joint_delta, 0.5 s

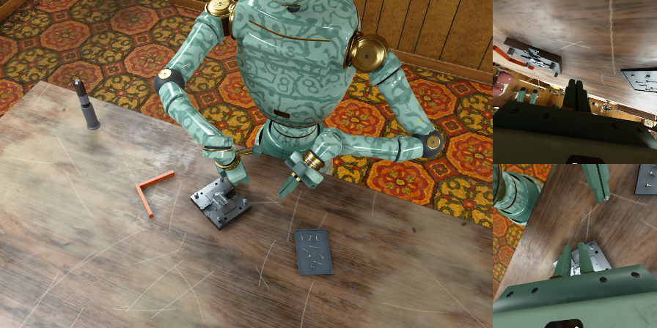R joints 93 10 -84 72 138 -110 -35, 496 12 121, -34 19 -92, 71 69 -12, 15. L joints 39 53 -56 134 35 -65 -110, 477 127 78, 67 -44 -60, 46 88 -13, 2. Torso joints 242. Base. Camera 1304 407 1279, -57 -27 -77, -41 91 -2

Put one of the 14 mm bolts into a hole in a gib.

R480324564219521428275500 L484428477464346520466498 B500500500
